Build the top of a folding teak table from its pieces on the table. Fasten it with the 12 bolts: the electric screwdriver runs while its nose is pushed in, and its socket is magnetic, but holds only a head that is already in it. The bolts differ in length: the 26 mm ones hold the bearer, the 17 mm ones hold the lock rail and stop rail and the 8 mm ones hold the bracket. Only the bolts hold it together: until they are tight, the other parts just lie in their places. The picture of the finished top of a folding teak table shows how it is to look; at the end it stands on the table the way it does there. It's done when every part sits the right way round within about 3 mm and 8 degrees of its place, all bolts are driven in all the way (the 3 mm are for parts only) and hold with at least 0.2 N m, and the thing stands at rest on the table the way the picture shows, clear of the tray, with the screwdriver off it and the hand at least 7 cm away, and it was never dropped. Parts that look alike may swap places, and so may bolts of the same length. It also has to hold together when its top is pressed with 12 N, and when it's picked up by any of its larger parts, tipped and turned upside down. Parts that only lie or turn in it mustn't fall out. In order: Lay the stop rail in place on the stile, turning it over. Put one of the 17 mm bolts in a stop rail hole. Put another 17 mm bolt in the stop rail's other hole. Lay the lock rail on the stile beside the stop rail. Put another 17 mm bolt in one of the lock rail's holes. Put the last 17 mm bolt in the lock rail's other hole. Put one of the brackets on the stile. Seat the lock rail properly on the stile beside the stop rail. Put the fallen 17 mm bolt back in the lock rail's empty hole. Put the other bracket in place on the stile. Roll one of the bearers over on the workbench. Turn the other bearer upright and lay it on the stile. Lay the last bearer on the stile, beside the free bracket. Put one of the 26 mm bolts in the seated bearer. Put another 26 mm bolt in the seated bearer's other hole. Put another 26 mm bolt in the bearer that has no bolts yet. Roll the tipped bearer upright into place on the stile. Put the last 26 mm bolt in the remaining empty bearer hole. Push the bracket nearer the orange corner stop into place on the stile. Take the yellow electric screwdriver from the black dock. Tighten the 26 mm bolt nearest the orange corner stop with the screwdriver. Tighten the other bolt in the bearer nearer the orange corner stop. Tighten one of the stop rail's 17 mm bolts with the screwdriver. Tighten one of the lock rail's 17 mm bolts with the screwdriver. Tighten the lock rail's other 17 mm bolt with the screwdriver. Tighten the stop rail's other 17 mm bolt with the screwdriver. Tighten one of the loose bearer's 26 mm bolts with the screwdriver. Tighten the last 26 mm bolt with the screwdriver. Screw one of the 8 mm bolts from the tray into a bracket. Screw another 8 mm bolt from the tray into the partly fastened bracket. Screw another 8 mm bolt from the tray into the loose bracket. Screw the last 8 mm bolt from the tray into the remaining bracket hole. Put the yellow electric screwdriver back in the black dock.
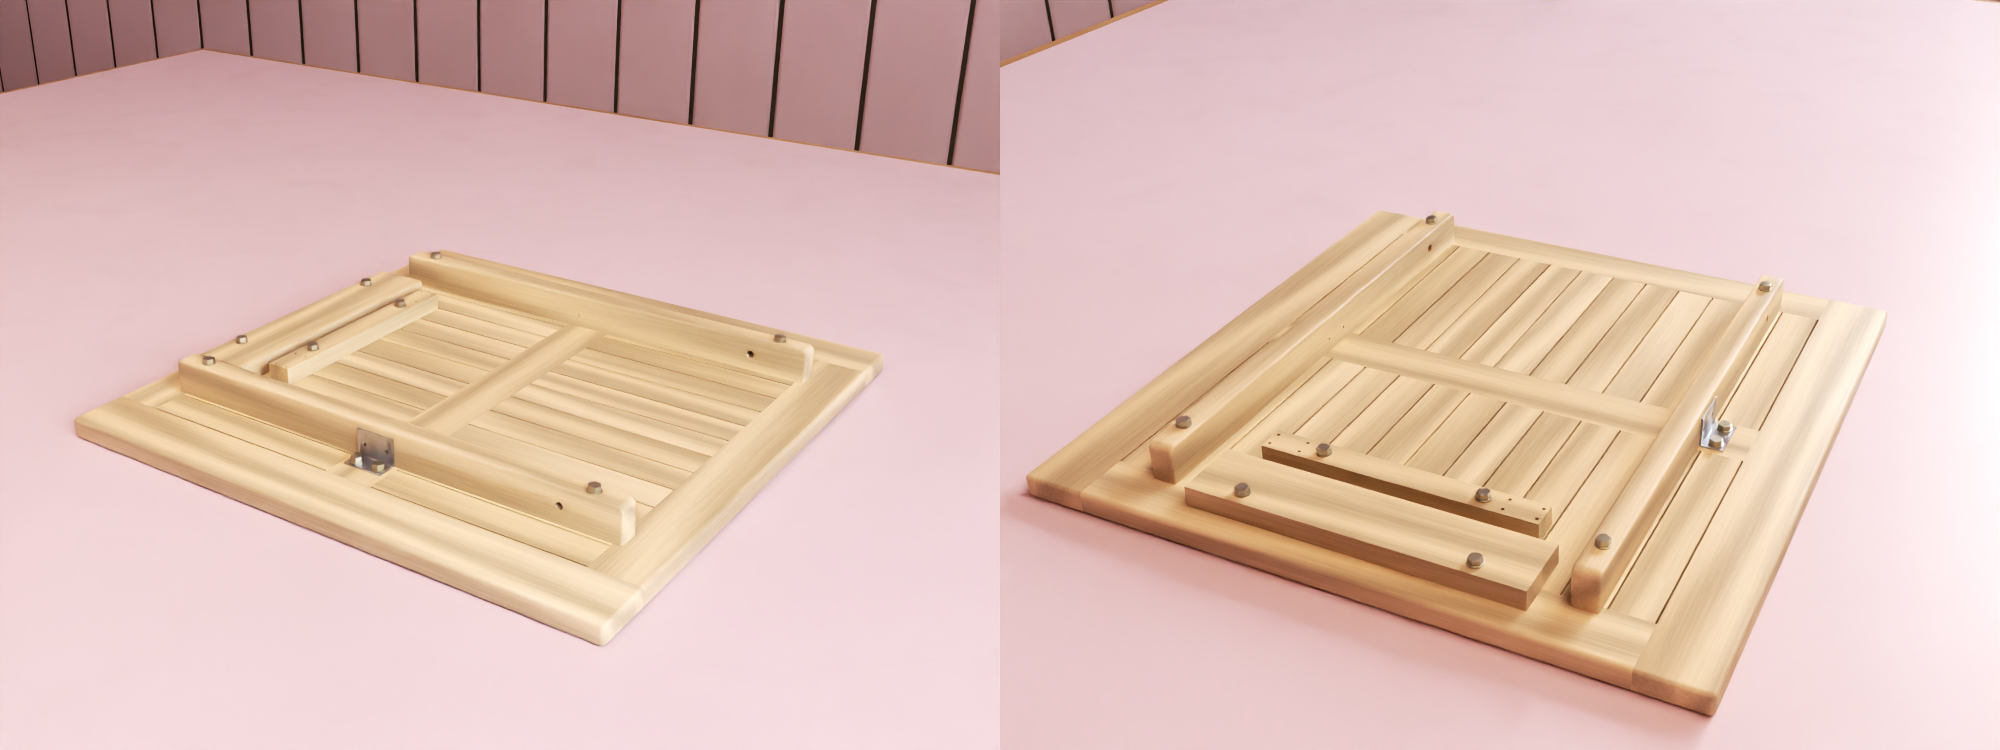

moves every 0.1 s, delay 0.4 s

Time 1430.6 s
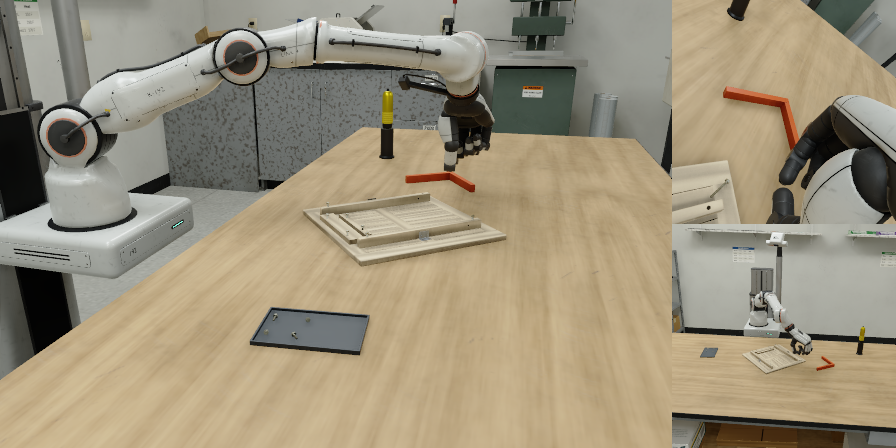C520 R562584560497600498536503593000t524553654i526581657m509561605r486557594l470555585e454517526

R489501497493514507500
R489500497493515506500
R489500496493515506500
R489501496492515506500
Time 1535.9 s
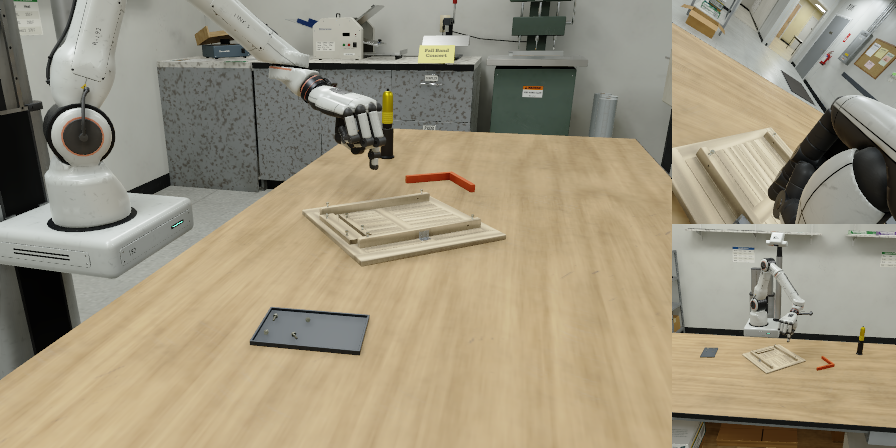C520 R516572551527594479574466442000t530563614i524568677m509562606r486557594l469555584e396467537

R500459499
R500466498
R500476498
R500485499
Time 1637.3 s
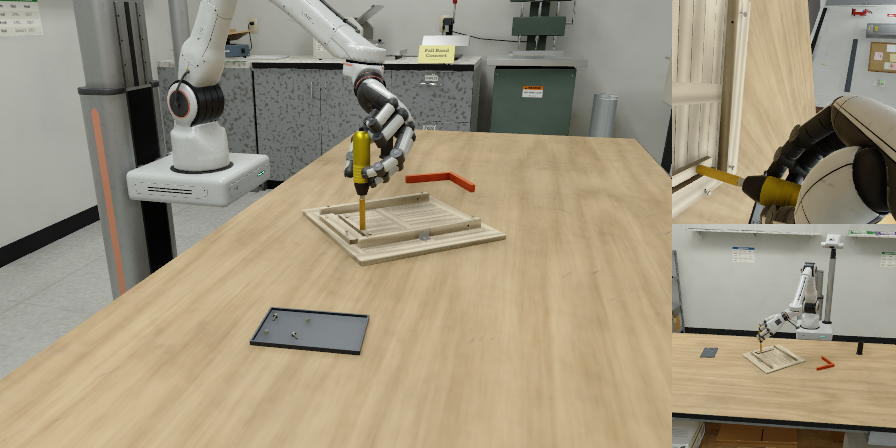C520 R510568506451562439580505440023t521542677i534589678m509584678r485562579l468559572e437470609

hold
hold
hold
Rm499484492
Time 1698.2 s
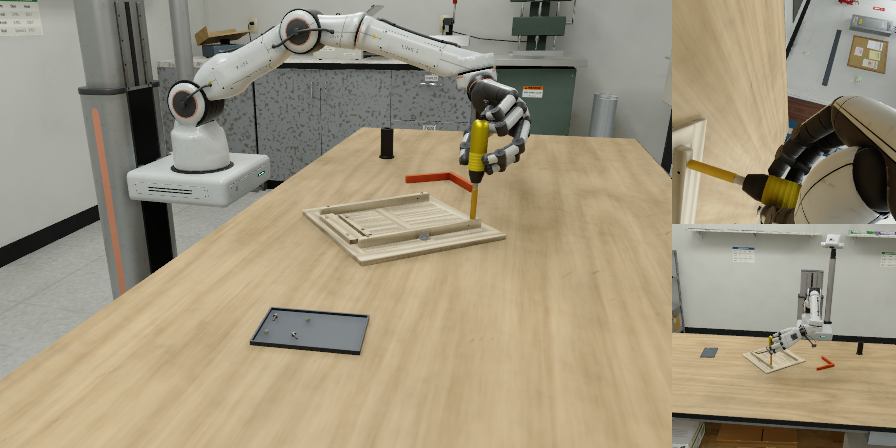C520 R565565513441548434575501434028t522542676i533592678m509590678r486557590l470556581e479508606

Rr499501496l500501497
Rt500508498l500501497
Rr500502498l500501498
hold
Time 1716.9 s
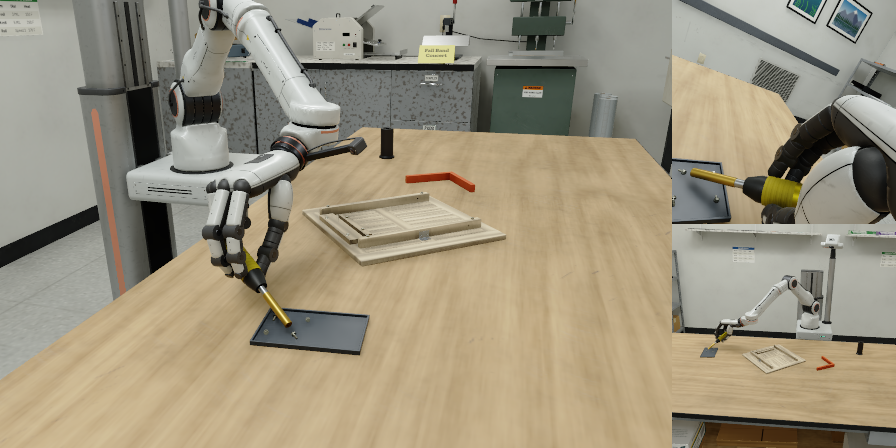C520 R464586440489589456436460434026t521543676i533590677m509589677r486561580l469559572e440493571

hold
hold
hold
hold
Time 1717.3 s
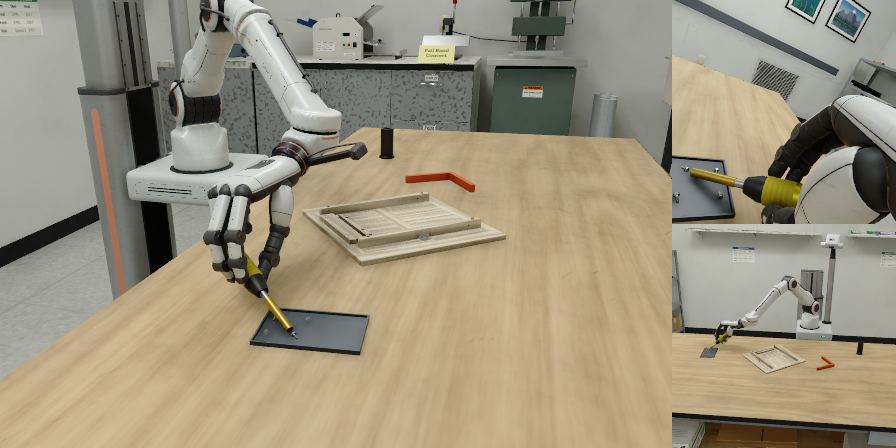C520 R464588440489589456436460434026t521543676i533590677m509589677r486561580l469559572e441494570

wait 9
R500498501
R501498500
R502499500
R502499499t502523493
R501498499
R501497499
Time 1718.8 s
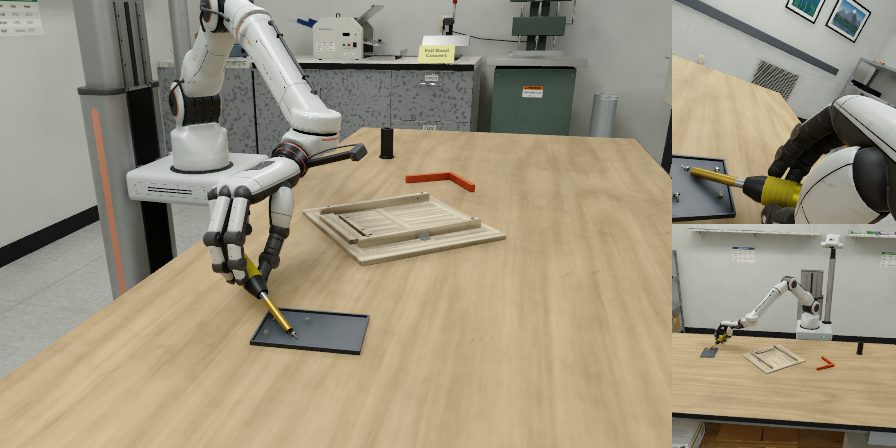C520 R464589440489589456436460434026t521543676i533590677m509589677r486561580l469559572e441494570

R501498499
R502498498
R503497497
R504497496
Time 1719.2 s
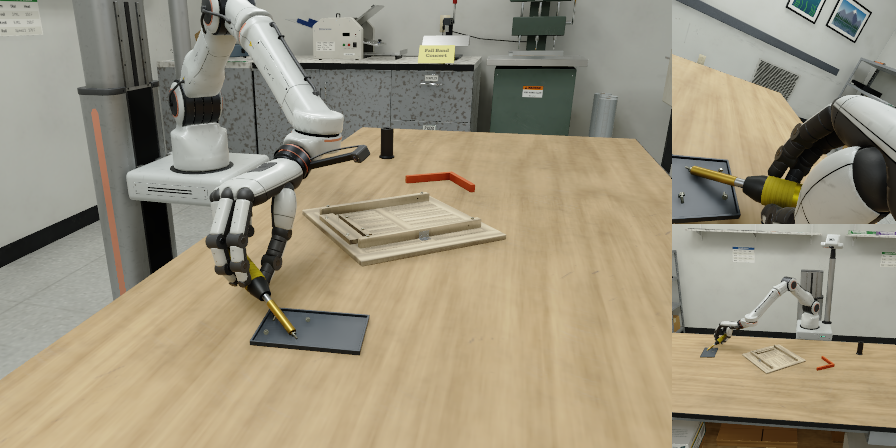C520 R465589439489589456436460434026t521543676i533590677m509589677r486561580l469559572e442496570

R504496495502499502500
R504494495503499503500
R504493496503500502500
R504493496504500503500
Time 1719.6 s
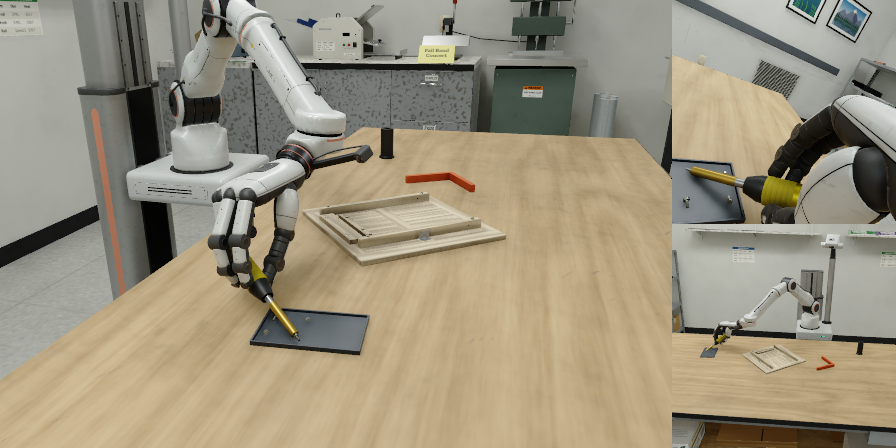C520 R466589437489589456436460434026t521543676i533590677m509589677r486561580l469559572e442497569

R504493495504500503500
R504493495504500503500
R503494496503499503500
R502494496502498502500
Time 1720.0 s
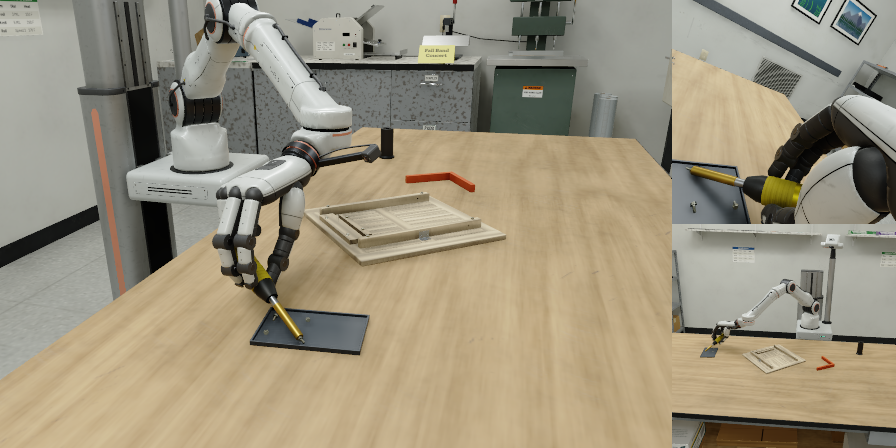C520 R468587435487591460438461432026t521543676i533590677m509589677r486561580l469559572e443500567

R499496496501496501500
R497497497500494500500
R496498497500494500500
R497498497500494500500
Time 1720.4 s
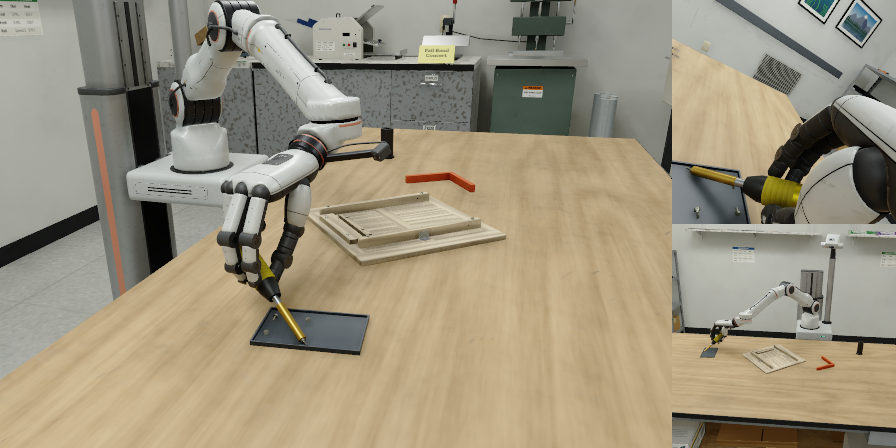C520 R469586433483592465440462430026t521543676i533590677m509589677r486561580l469559572e445504565

R497498497500494500500
R496497497499494499500
R496498498500495499500
R496498498500495500500
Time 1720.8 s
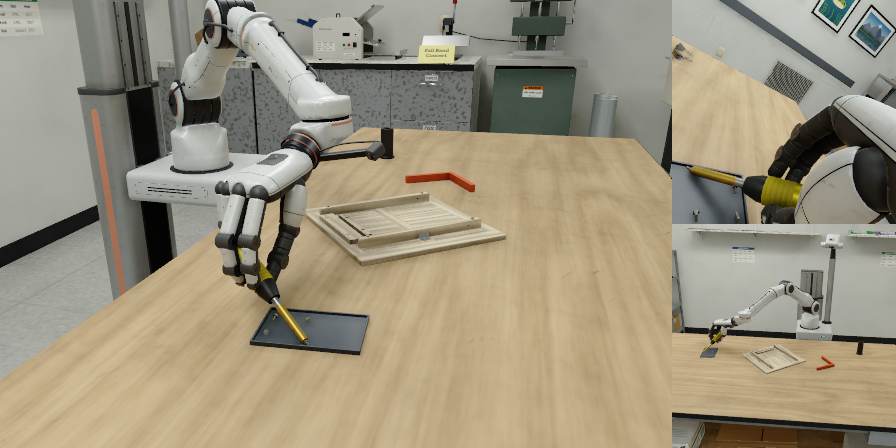C520 R469585431485592465446462425026t521543676i533590677m509589677r486561580l469559572e443502565

R497497497500494500500
R497497497500494500500t501523493
R501498498500496500500
R506498499
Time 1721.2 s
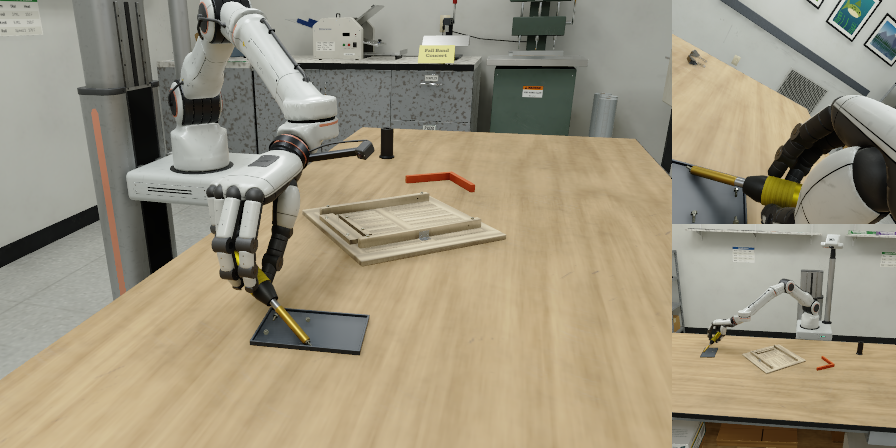C520 R468585429488592464453463420026t521543676i533590677m509589677r486561580l469559572e440500565

R510498499m499489496
R510498499
R510498499
R510497499
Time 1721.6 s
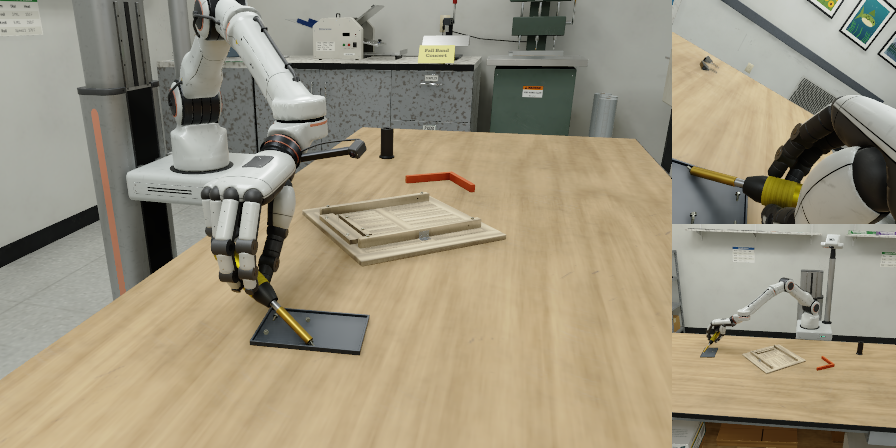C520 R468585427491592463458463417026t521543676i533590677m509589677r486561580l469559572e438498565

R510498500t502523493
R510499500
R511498499
R510497499
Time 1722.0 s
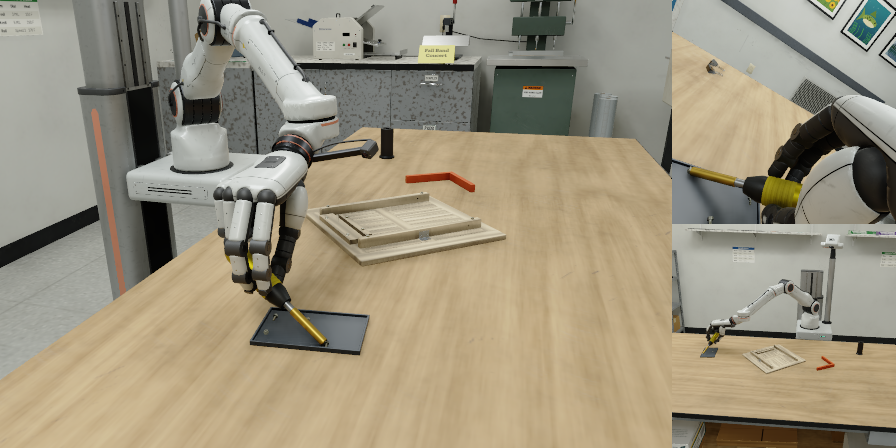C520 R472585426491592463458463417026t520543676i533590677m509589678r486561580l469559572e440501564

R509498500
R507498500
R506497500
R504498500
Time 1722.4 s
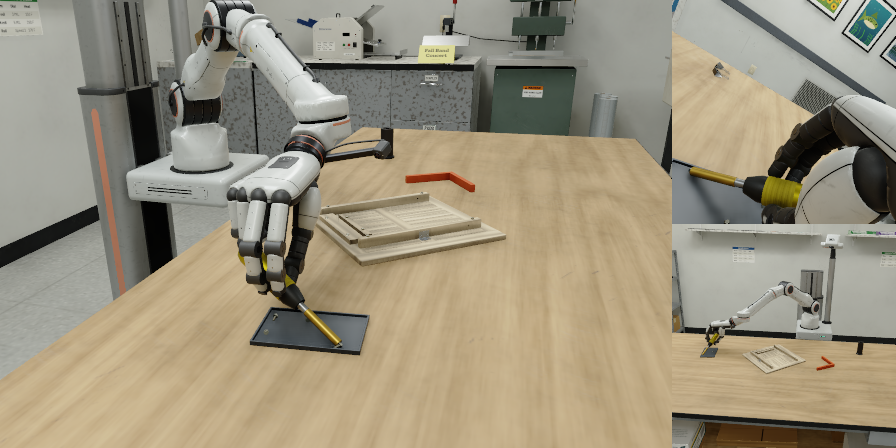C520 R477585425491592463458463417026t520543676i533590677m509589678r486561580l469559572e443504564

R502498500
R501498500
hold
R500498500
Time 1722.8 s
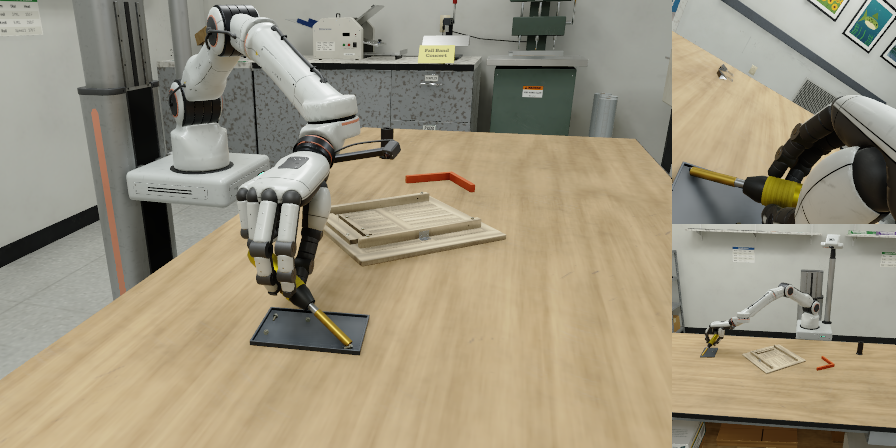C520 R480585425491592463458463417026t520543676i533590677m509589678r486561580l469559572e445506563

hold
hold
hold
R499497501
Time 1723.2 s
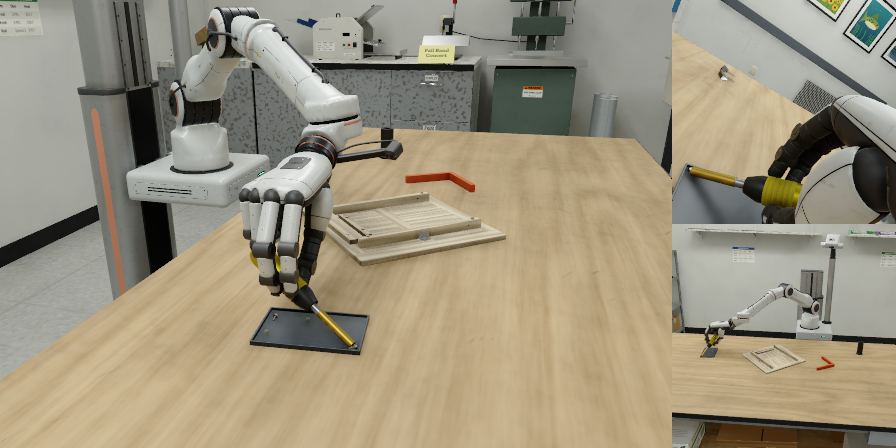C520 R481585424491592463458463417026t520543676i533590677m509589678r486561580l469559572e445507563

hold
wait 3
Rm499489495
hold
hold
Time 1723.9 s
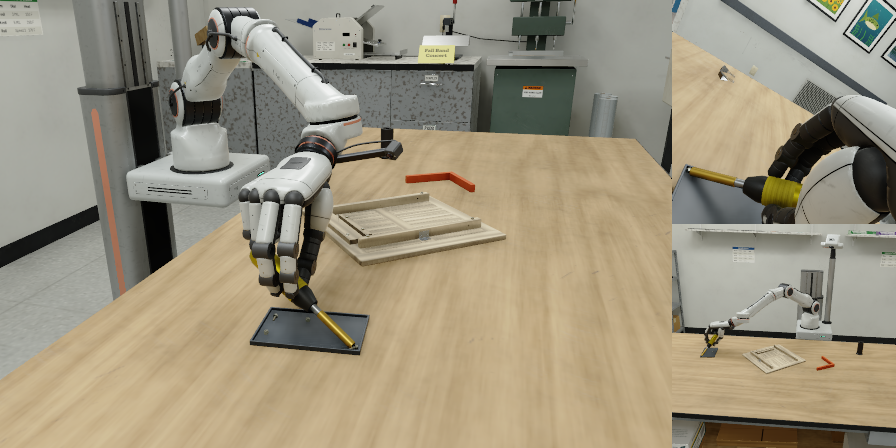C520 R481585424491592463458463417026t520543676i533590677m509589678r486561580l469559572e445507562

Rm500489495
hold
hold
hold
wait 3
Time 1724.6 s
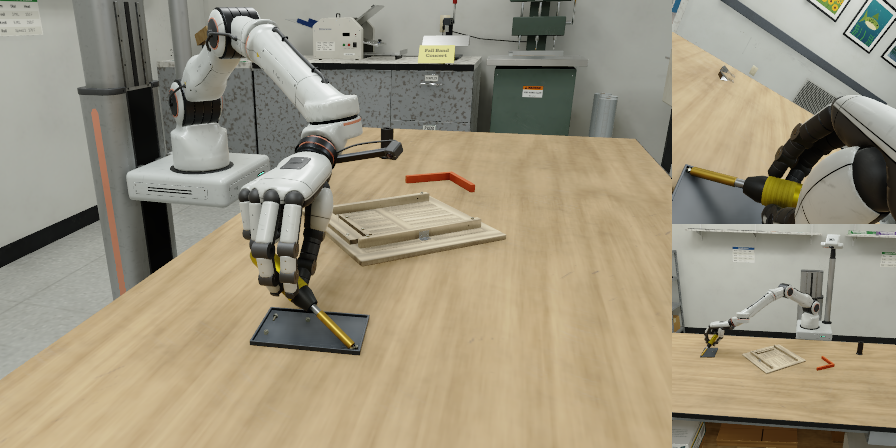C520 R481585424491592463458463417026t520543676i533590677m508589677r486561580l469559572e445507562

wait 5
Rt503523493m500490496
R499498501
R499498500
hold
R499498500
hold
hold
